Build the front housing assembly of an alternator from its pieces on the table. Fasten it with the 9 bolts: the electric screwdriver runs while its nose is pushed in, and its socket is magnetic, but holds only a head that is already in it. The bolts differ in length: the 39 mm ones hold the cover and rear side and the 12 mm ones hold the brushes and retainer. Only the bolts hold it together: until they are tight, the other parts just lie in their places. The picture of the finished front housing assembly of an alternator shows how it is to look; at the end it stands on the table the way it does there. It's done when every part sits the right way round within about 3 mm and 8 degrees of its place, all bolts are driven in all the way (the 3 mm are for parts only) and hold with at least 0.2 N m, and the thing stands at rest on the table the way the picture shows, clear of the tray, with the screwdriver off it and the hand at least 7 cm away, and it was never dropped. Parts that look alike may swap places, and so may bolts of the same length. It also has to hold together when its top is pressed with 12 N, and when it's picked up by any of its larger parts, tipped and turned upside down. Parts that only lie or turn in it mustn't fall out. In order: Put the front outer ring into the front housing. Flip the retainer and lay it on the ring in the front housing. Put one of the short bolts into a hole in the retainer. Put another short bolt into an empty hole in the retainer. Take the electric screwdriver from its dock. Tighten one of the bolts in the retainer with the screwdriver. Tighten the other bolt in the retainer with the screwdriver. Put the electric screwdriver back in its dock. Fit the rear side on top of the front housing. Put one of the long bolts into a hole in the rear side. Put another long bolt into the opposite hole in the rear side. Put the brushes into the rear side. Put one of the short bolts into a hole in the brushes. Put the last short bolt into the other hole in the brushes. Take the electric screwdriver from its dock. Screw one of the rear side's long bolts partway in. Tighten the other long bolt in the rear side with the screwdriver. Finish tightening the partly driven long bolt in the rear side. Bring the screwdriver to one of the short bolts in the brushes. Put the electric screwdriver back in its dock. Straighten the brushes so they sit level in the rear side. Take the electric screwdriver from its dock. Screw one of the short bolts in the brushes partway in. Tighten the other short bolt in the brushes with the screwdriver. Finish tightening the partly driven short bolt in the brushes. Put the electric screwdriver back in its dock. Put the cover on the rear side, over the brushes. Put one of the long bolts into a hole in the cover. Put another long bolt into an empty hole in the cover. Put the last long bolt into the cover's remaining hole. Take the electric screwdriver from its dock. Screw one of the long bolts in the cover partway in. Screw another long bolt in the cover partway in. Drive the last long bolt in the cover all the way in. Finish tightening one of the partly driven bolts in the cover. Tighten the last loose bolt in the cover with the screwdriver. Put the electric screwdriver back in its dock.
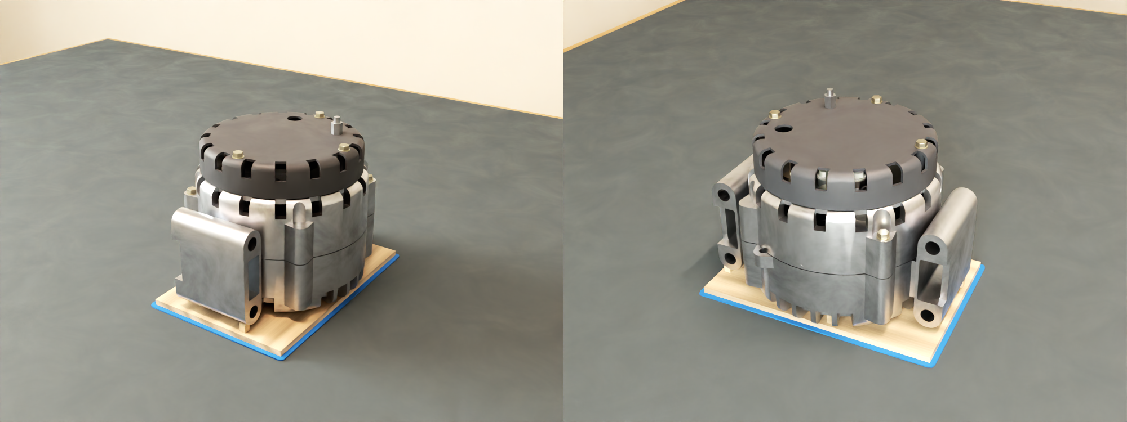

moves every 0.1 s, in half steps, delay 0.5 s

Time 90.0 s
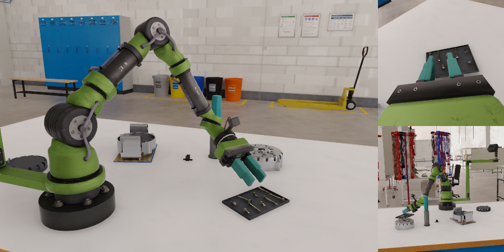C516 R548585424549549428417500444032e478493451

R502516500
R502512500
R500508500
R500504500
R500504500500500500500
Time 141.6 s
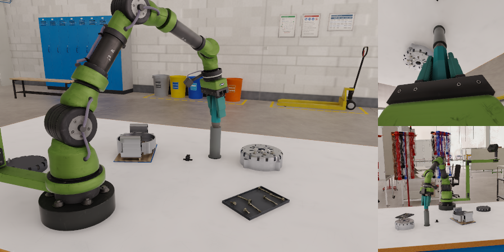C516 R528559500519598511449500586036e466479440

R498422500
R498424500
R482438498500494500500
R447468488500484500500
R415496478500474500500
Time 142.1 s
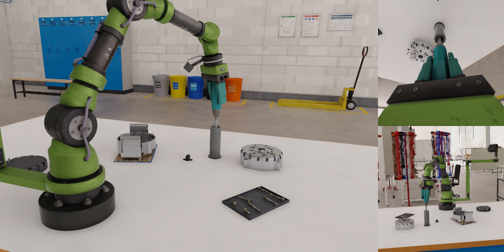C516 R528545499519598511449500586036e464477438

R397506474500470500500
R393508474500468502500
R393508474498468502500
R396508472498470502500
R399510475500470502500
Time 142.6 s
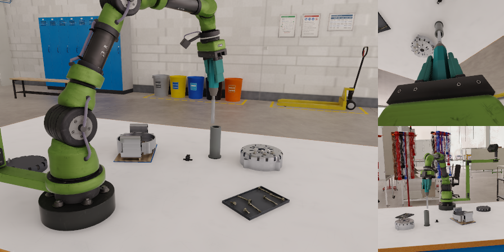C516 R523529498518598512444500583036e460474434

R412512480500474502500
R432508484500480500500
R457502490500486500500
R481500496
R494498499
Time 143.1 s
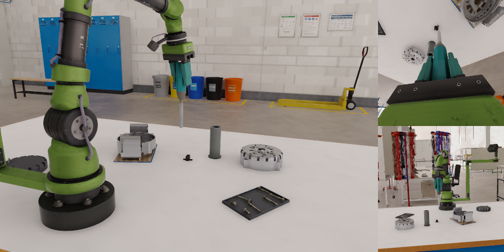C516 R494531491514598516423501563036e443466417

hold
hold
hold
hold
hold
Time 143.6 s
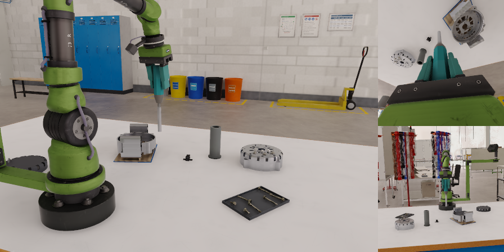C516 R479533487511598519413501550036e437465408

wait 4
R493500503
R475500511
R453502518
R433504524
R424504528
R420504529
R426506528
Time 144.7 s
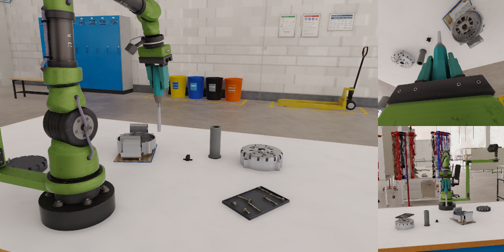C516 R478533487511598518413500550036e437465408

R439508523
R457512519
R477522511
R493532505
R500536500
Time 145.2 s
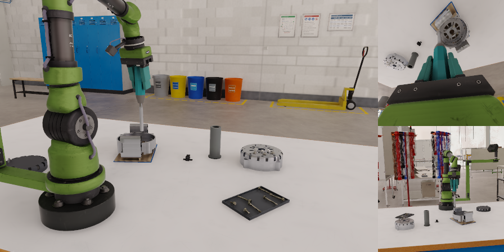C516 R461535494511598518413501550036e436465409

R500536500
R500534500
R500530498
R500516498
hold
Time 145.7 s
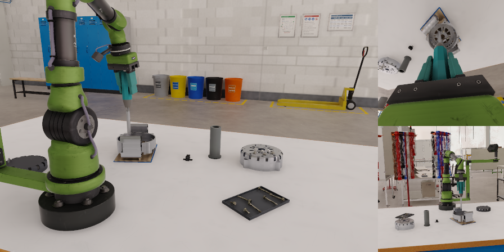C516 R451540498511598518413500550036e437466412

hold
hold
hold
hold
hold
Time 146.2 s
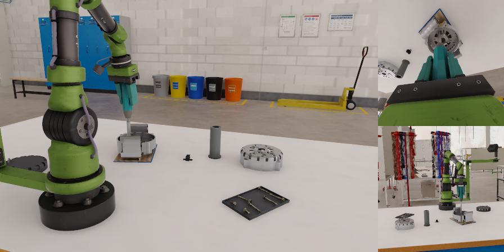C516 R451549498511598519413500550036e438466414

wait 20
R499500504
R496502518
R493504529
R495508532
R496510526
R497512514
R499510504
hold
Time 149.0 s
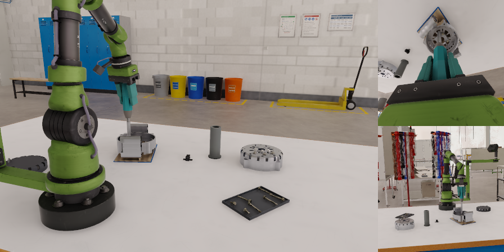C516 R450549500511598518413500550036e438466416

R500500498
hold
hold
hold
R500500500
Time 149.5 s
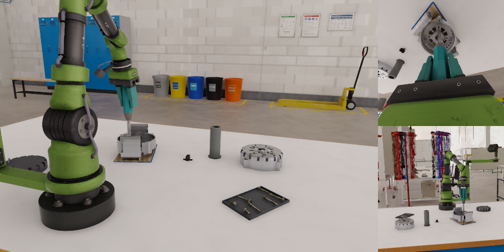C516 R450552505511598519413500550036e440467422

R500502502
R500502500
R500502498
hold
R501500496
hold
R503500497
hold
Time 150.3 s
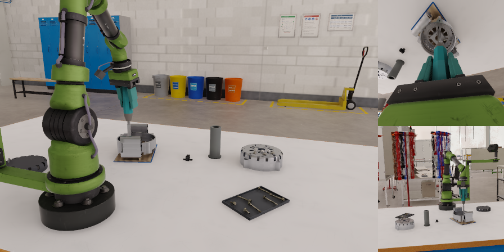C516 R450553505511598518413500550036e440467422

R502500498
R502502500
R500502502
hold
R498504500
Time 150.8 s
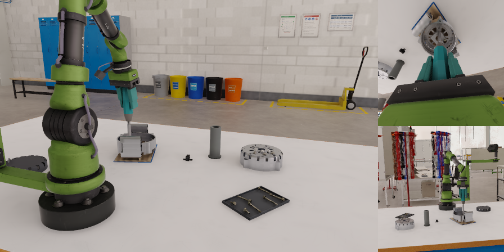C516 R450553504511598519413500550036e440467422

R498504498
R499504496
R501504496
hold
R502506498
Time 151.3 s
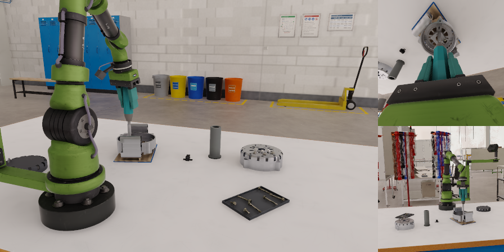C516 R450553504511598519413500550036e440467422

R500508498
hold
R500506498
hold
hold
